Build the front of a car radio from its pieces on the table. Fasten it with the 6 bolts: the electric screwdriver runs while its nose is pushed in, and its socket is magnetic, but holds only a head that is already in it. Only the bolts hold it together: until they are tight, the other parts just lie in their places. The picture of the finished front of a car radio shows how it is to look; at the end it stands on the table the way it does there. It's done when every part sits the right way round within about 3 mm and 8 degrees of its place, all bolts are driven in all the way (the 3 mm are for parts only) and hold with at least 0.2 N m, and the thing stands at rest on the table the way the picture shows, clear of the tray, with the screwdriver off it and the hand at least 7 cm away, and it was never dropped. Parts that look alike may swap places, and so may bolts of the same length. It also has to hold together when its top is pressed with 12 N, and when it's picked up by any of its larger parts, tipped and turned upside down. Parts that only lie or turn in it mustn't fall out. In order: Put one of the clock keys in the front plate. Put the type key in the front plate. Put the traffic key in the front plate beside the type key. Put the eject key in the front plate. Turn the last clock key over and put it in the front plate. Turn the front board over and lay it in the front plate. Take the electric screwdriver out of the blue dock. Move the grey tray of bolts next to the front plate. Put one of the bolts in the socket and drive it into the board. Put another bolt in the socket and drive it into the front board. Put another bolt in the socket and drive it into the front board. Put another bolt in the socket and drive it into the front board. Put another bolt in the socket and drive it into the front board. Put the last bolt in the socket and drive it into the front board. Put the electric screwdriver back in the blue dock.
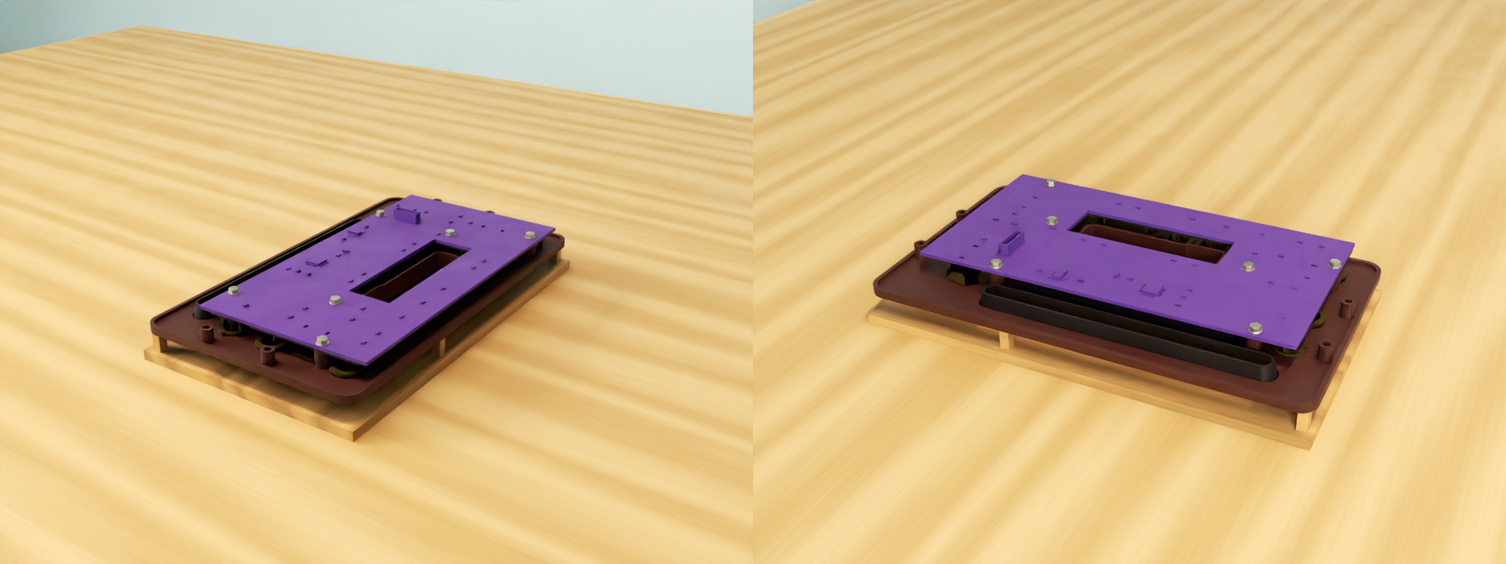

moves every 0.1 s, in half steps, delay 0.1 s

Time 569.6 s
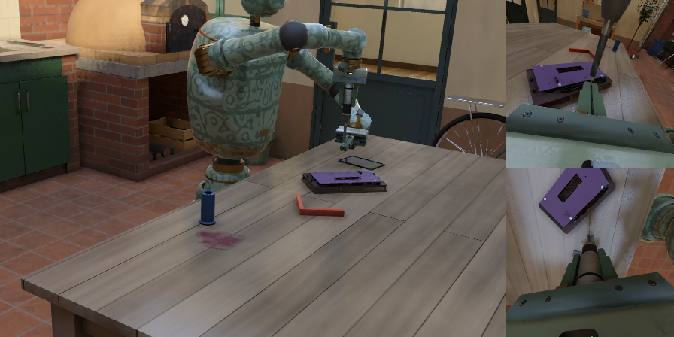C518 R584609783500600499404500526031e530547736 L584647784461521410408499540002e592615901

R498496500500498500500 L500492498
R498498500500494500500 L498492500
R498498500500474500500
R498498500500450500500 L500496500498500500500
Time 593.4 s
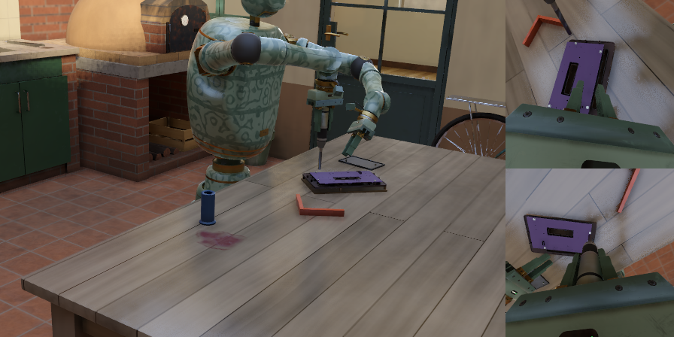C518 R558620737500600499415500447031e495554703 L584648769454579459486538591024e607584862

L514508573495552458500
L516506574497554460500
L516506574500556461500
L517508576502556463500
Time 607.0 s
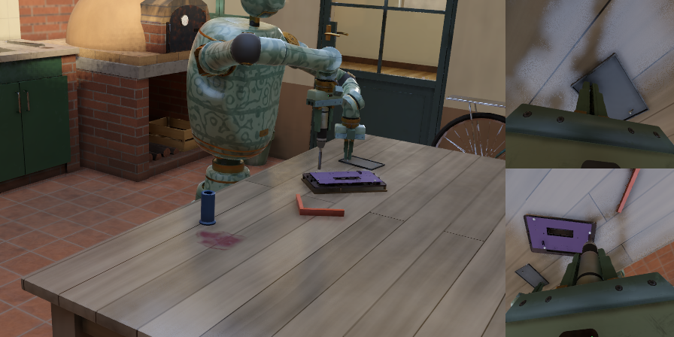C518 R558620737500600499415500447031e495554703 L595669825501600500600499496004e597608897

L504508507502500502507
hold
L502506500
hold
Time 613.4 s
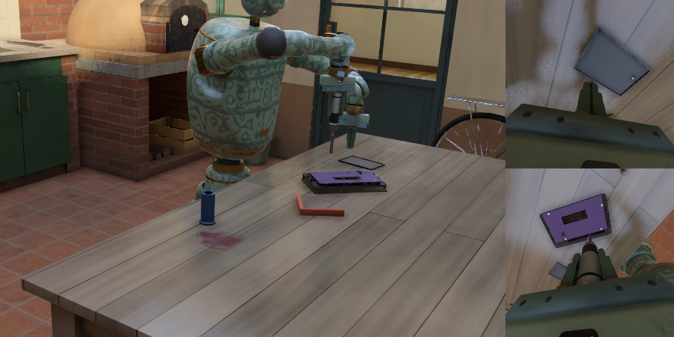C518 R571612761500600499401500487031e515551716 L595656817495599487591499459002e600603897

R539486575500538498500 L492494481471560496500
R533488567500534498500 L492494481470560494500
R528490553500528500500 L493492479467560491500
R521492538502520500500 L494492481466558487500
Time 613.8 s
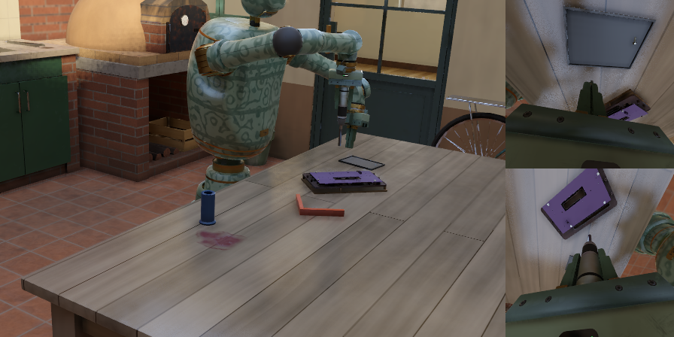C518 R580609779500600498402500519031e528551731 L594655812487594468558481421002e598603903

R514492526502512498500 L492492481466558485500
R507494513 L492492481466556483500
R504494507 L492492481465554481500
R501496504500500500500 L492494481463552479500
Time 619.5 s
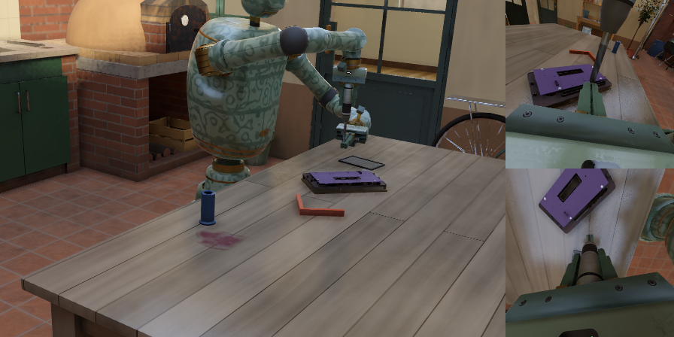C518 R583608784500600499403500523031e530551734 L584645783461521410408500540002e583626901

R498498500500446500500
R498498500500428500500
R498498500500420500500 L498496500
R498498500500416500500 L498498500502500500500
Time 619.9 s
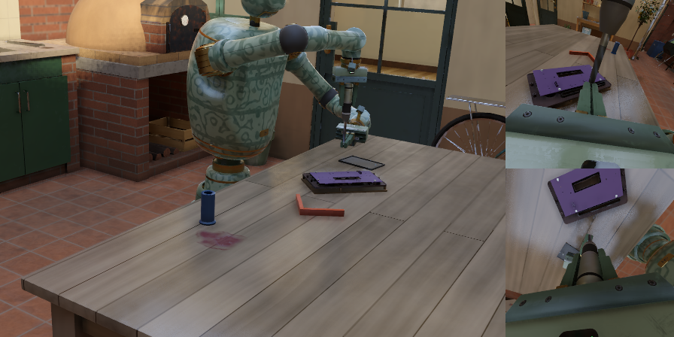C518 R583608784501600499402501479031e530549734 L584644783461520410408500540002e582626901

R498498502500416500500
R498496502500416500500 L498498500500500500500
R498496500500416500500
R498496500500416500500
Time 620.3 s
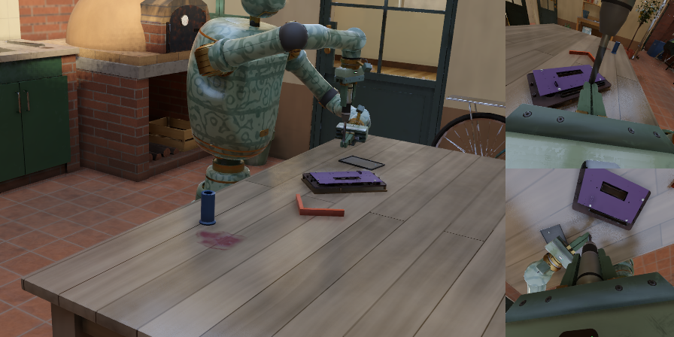C518 R583608783501600500441500419031e529547735 L584644783461521410408499540001e583626901

R500498500500426500500
R500498502500444500500
R498498502500466500500
hold
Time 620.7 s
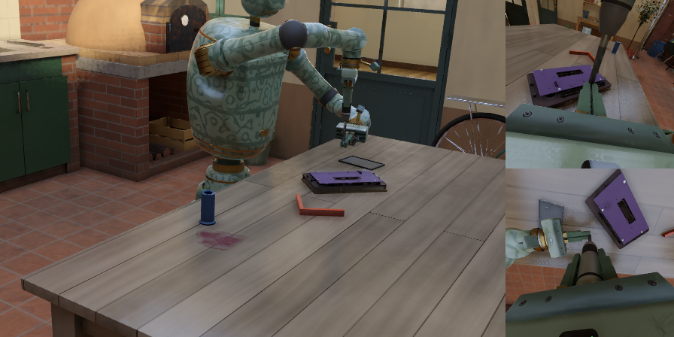C518 R583608783501600500481500402031e529546736 L584644783461521410408499540002e583626901

R498498500500498500500
L500500500
hold
R498496500
hold
L498500500
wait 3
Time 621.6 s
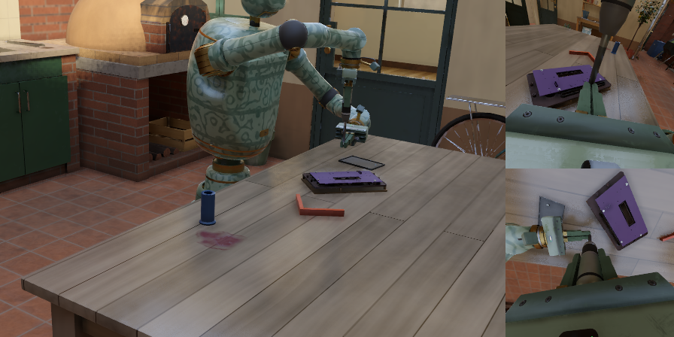C518 R583609783501600500481500402031e529546736 L584644783461521410408499540002e583626901

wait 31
L498498500
L498498500500500500514
L498498500500500498510
hold
L498498500500500500500
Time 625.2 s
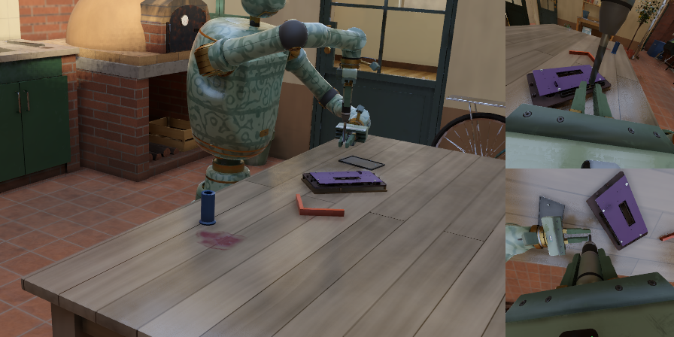C518 R583608783501600500481500402031e529546736 L583644783461521410408500540012e583626901

hold
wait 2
R498494500500498500500 L500500502
R498490498500500500500 L501502506
R497486495500504500500 L501504506
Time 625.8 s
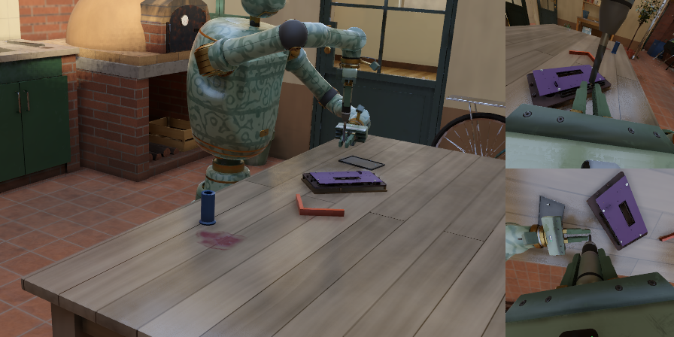C518 R583608783501600500482500402031e529546736 L583644784461521410408500540012e583626901

R493484487500508500500 L500506500502500500500
R485492470500518500500 L493508485505500497500
R478502456500528500500 L485510468507500496500
R473512440500538500500 L474512448509500496500
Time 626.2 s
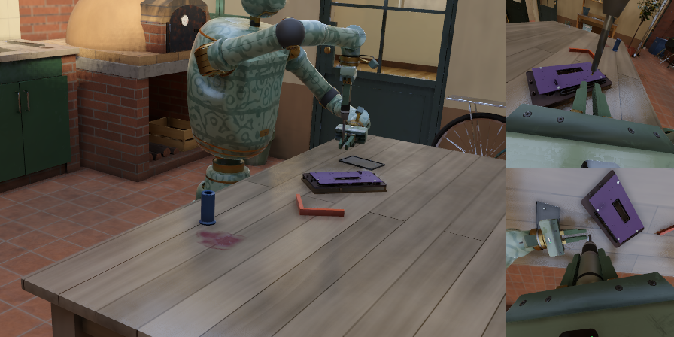C518 R580607777501600500469500405031e525545730 L582646781461524411408500540012e584626899

R469516431500544500500 L469516433513500493500
R466516428500546500500 L468516427513500493500
R465516426500546500500 L469516431513500493500
R468516427500544500500 L468518437513498493500
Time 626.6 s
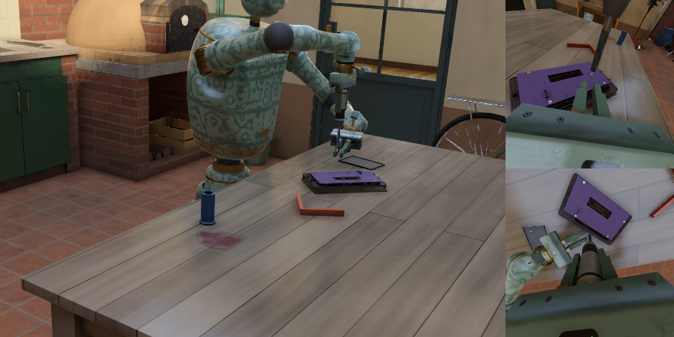C518 R575610763501600500442500419031e518547721 L576650767462533414408500540012e587626888

R466518430500544502500 L472520445511498495500
R470520439498538502500 L479522458507500496500
R475524450498530500500 L486522472
R483528471500520500500 L493516485
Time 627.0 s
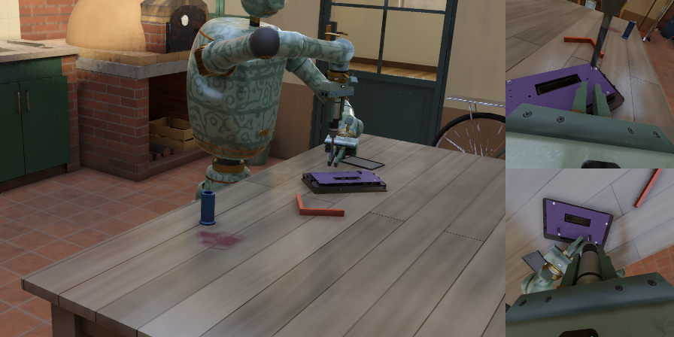C518 R567616747501600499418500443031e507551710 L571655755463540416408500540012e588627873

R493530485500510500500 L496510493
R497526495 L500506498
R498520498
R498512500500500500500 L498498502
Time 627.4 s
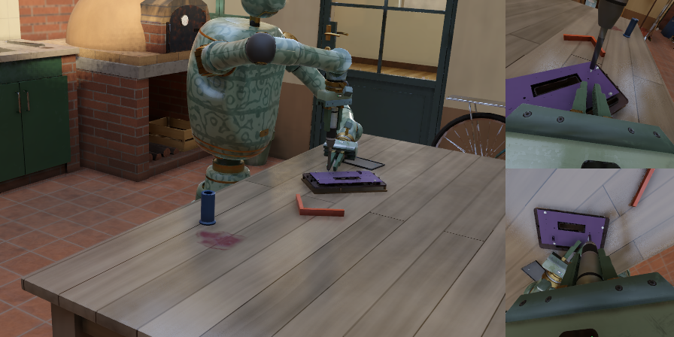C518 R567622745501600499415500447031e506554708 L571657754463540416408500540012e587628872

R498504500
R500500500
R500500500
hold
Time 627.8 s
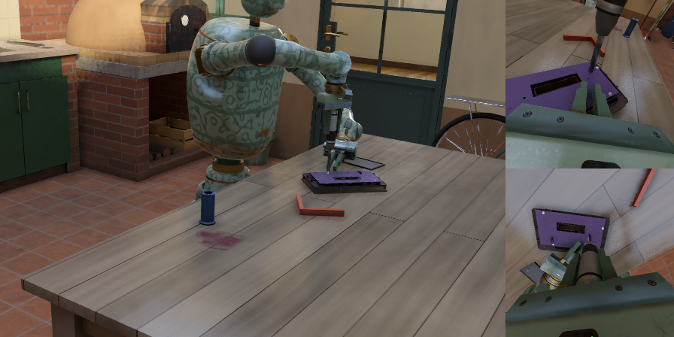C518 R567624745500600499415500447031e506556708 L570657754463540416408500540012e587628872

hold
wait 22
R498500502
R498502502
R500504502
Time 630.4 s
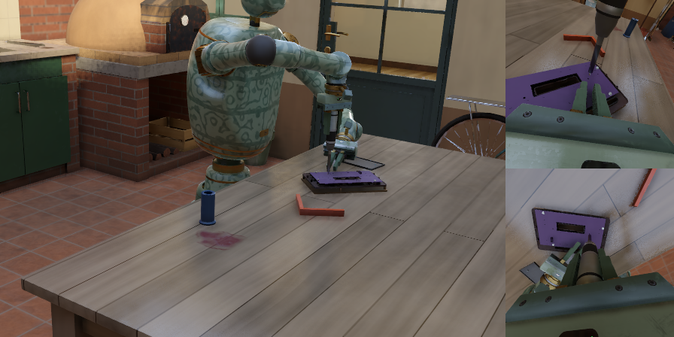C518 R567625745500600499415500447031e506556708 L570657754463540416408500540012e587628872

R500506502
R500508500
R500508500
R500506500
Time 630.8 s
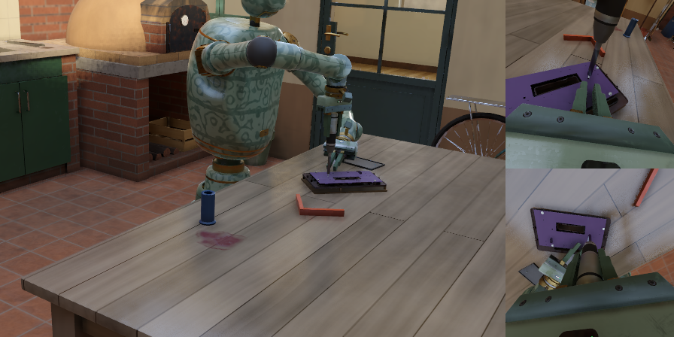C518 R567627745500600499415500447031e507557708 L570657754463540416408500540012e587628872

R500502500
hold
R498498502
R497498505
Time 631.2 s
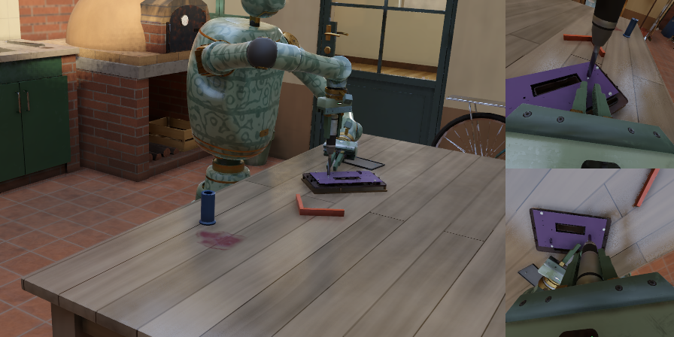C518 R567627745500600499415500447031e507557708 L570657754463540416408500540012e587628872

R497498503
R496496501
R496496499
R498496498
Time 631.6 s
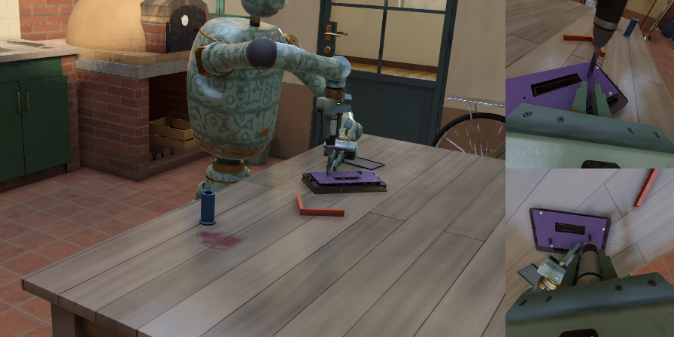C518 R566627745501600499415500447031e506557708 L571657754463540416408500540012e587628872

R502498498
R504498499
hold
R500496502
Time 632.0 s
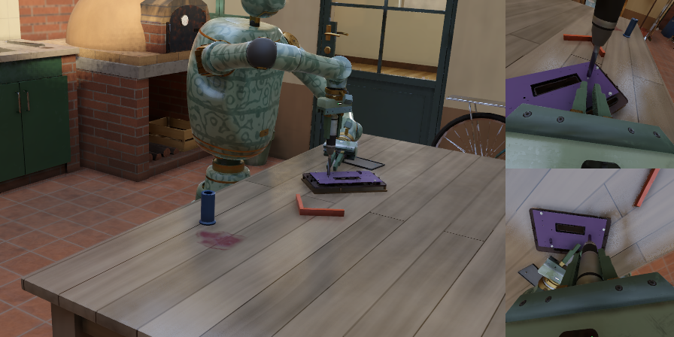C518 R567628744500600499415500447031e507558708 L571657754463540416408500540012e587628872

R501498504
R498500502
hold
R498502500
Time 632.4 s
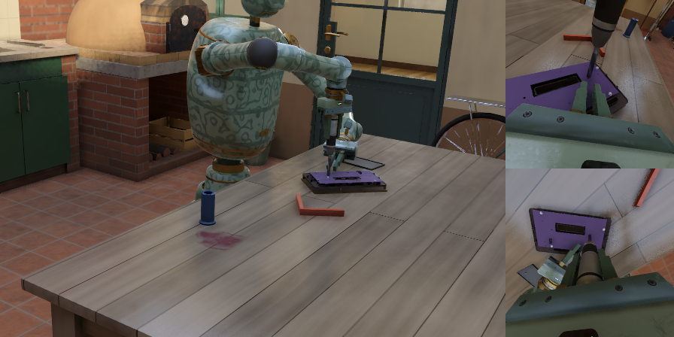C518 R567628745500600499415500447031e507558708 L571657754463540416408500540012e587628872

hold
R500500500
hold
hold
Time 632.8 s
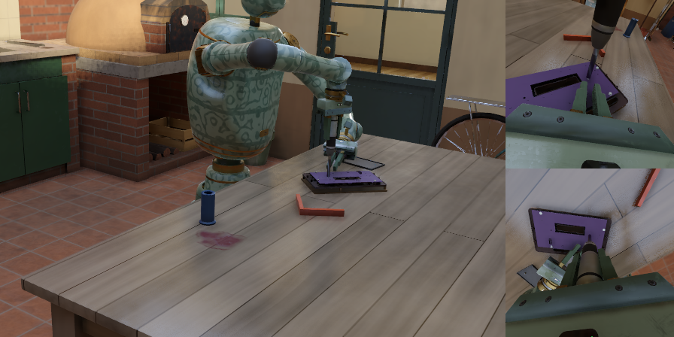C518 R567629745500600499415500447031e507558708 L570657754463540416408500540012e587628872

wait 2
R498500500
R498504500
R500510500
R500512500
hold
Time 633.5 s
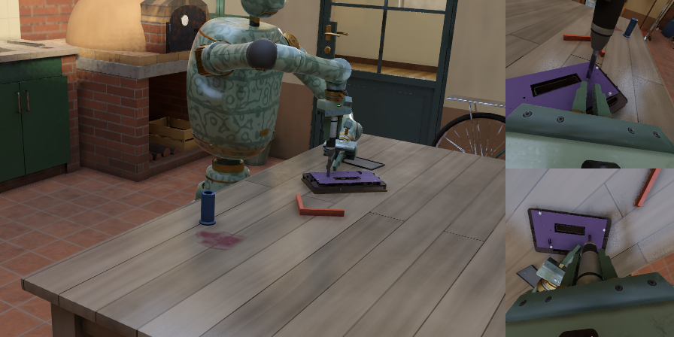C518 R567629745500600499415500447031e507559708 L570657754463540416408500540012e587628872

R500508500
R500510500
hold
hold
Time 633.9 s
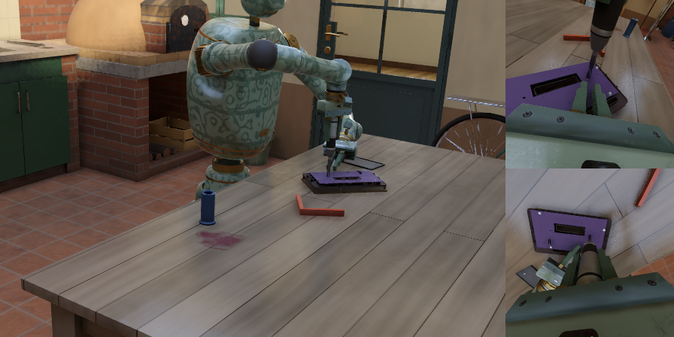C518 R567630745500600499415500447031e507559708 L570657754463540416408500540012e587628872

hold
R498508500
hold
R500510500
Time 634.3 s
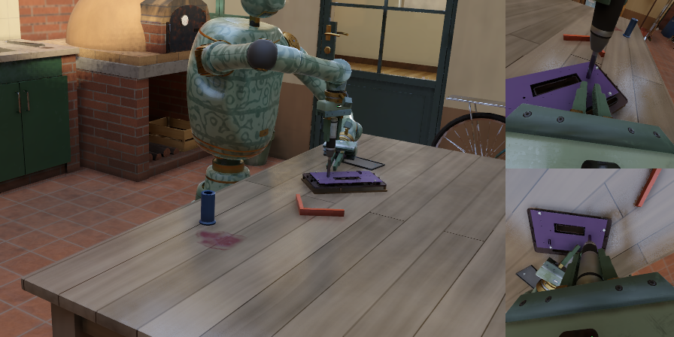C518 R567630745500600499415500447031e507559708 L570657754463540416408500540012e587628872

hold
hold
hold
hold
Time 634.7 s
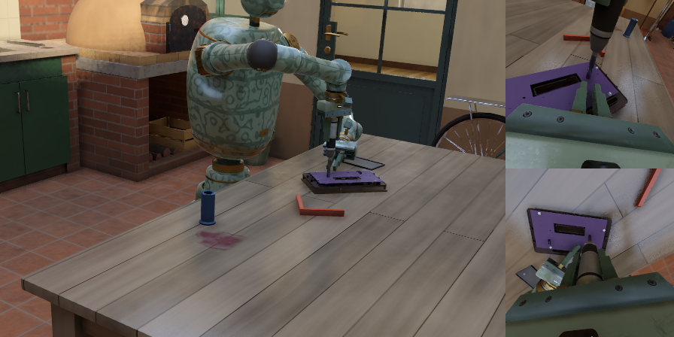C518 R567630745500600499415500447031e507559708 L570657754463540416408500540012e587628872

hold
hold
R498510500
hold
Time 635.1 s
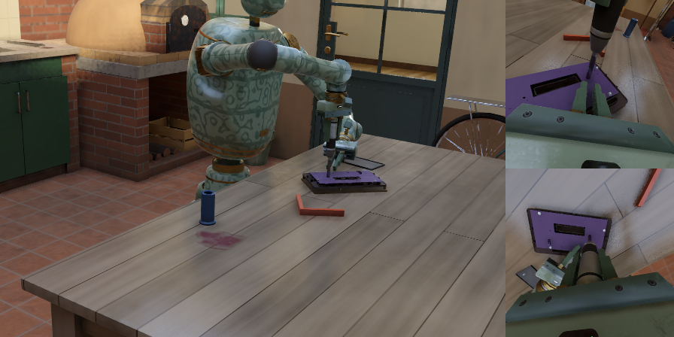C518 R567630745500600499415500447031e507559708 L570657754463540416408500540012e587628872

hold
hold
hold
R500510500
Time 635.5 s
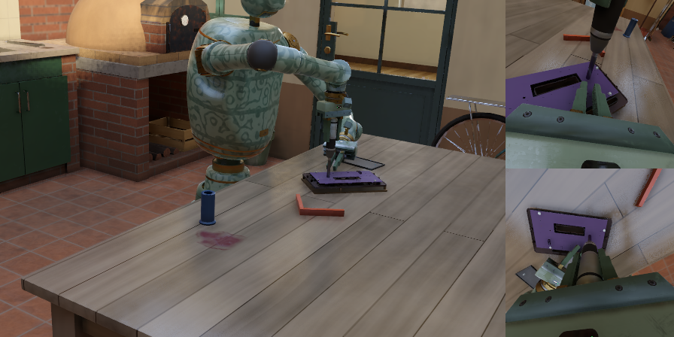C518 R567630745500600499415500447031e507559708 L570657754463540416408500540012e587628872

hold
hold
hold
hold
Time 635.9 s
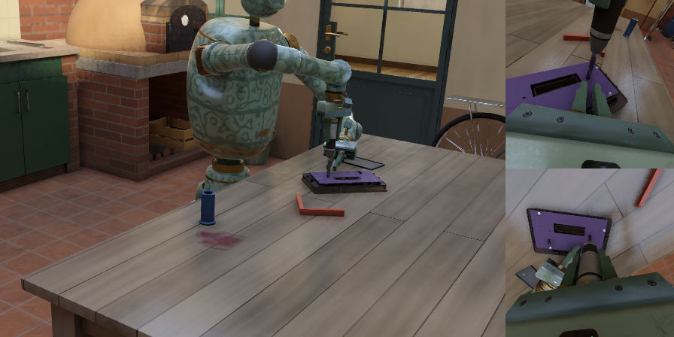C518 R567631745500600499415500447031e507559708 L570657754463540416408500540012e587628872

hold
hold
R500510500
hold
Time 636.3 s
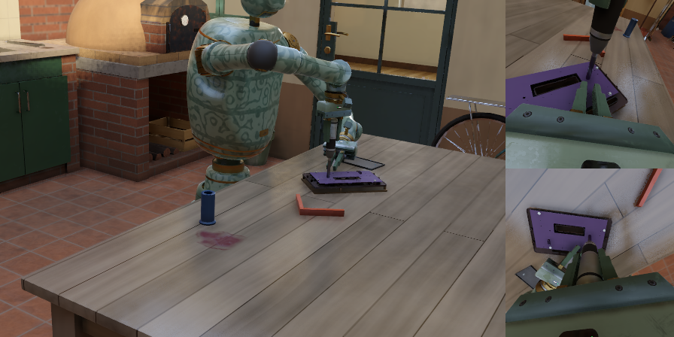C518 R567631745500600499415500447031e507559708 L570657754463540416408500540012e587628872

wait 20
L500504498
L500506498
L500510498
R500506500 L500514498
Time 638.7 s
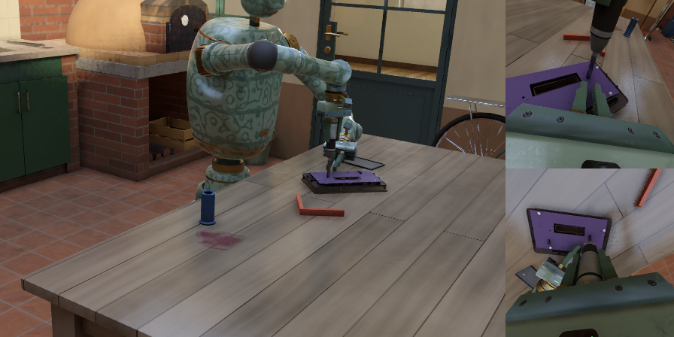C518 R567631745500600499415500447031e507559708 L570658754464540416408500540012e587628872

R500500500 L500512500
R500494502 L502508500
R500492502
R500488502 L500504500
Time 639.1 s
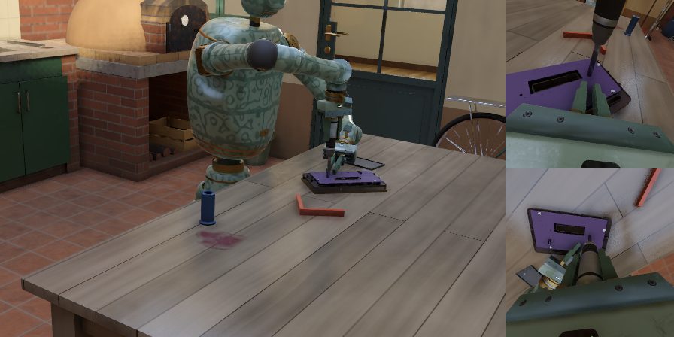C518 R567630745500600499415499447031e507559708 L570660754463540416408500540012e586629871

R500482500
R500476500
R498470498 L500500502
R498464500 L501494506502500500500
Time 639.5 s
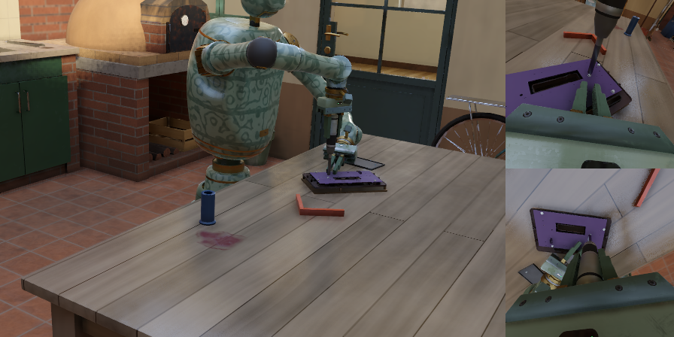C518 R567626744501600499415500447031e506556708 L571660754463540416408500540012e586629871

R498468502 L503482514
R500476502 L507470521
R500488500 L513460532
L522456544502500500500
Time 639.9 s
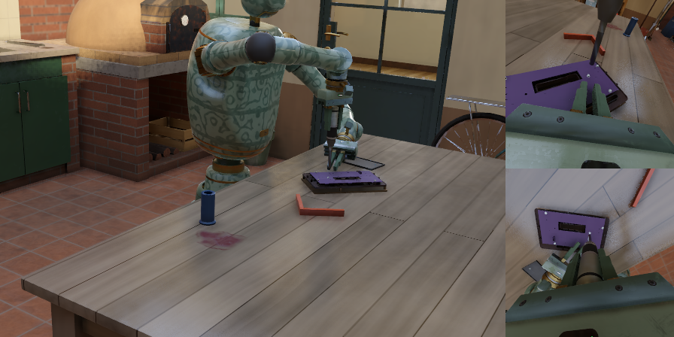C518 R567620744501600499415500447031e506553708 L572655757464540416408500540012e589626876

L535464556511500494500
L547474566522502489512
L560490571535502482500
L571506575544502478500
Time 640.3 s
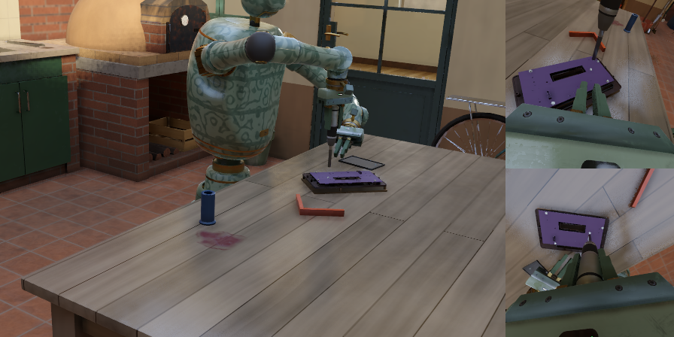C518 R567620744500600499415500447031e505553708 L581648770466552422408501540024e597614886

L577512580550502477500
L577512583552504474500
L578510585552504474500
L580510587554502474500
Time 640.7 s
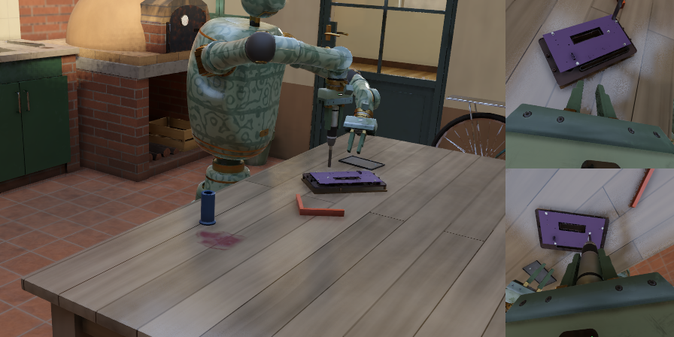C518 R567620744500600499415500447031e506553708 L597651788478582447409502542024e604599889

L583510588554504474500
L582508587552504476500
L570510577549502479500
L557518563541502481500
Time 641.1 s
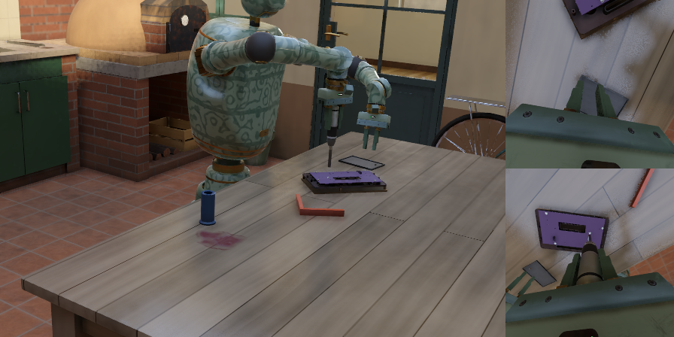C518 R567620744500600499415500447031e506553708 L614653807493598483410501544024e607587886

L535530539526502488500
L516536517513502493500
L506532507
L500518502
